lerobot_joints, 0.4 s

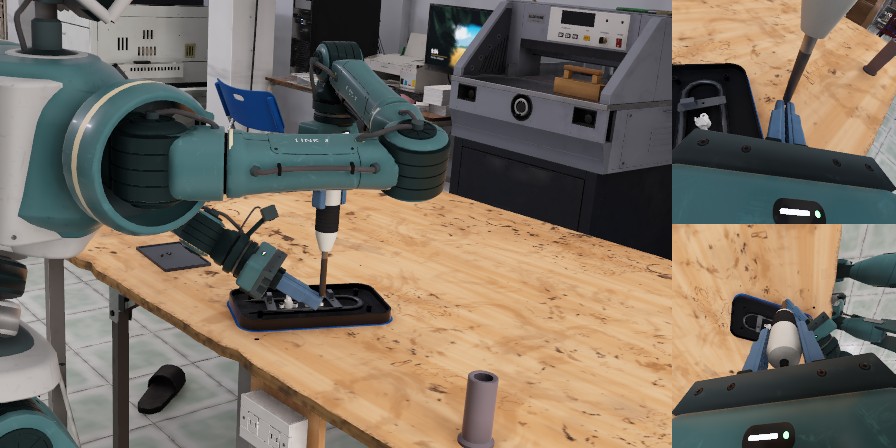R joints 91 35 -74 106 -85 105 -25, 425 -123 234, 0 1 -100, -99 -11 -1, 37. L joints 55 23 -93 113 -2 -46 -113, 417 -109 62, 58 -69 -44, -77 -64 0, 2. Torso joints 337. Base. Camera -486 -1133 592, 65 71 -28, 75 -66 6
{"right_j1.pos": 90.8, "right_j2.pos": 35.2, "right_j3.pos": -74.4, "right_j4.pos": 106.1, "right_j5.pos": -84.9, "right_j6.pos": 105.1, "right_j7.pos": -24.6, "right_grip.pos": 34, "left_j1.pos": 54.7, "left_j2.pos": 23.3, "left_j3.pos": -93.4, "left_j4.pos": 112.5, "left_j5.pos": -2.3, "left_j6.pos": -45.6, "left_j7.pos": -113.0, "left_grip.pos": 2, "t1.pos": 336.9, "forward.pos": 0.0, "left.pos": 0.0, "turn_left.pos": 0.0}

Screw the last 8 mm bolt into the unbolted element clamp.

{"right_j1.pos": 93.4, "right_j2.pos": 35.7, "right_j3.pos": -76.8, "right_j4.pos": 106.1, "right_j5.pos": -83.1, "right_j6.pos": 103.6, "right_j7.pos": -24.6, "right_grip.pos": 0, "left_j1.pos": 55.2, "left_j2.pos": 23.4, "left_j3.pos": -93.4, "left_j4.pos": 113.4, "left_j5.pos": -2.0, "left_j6.pos": -46.1, "left_j7.pos": -113.1, "left_grip.pos": 2, "t1.pos": 331.9, "forward.pos": 0.0, "left.pos": -0.2, "turn_left.pos": 0.0}
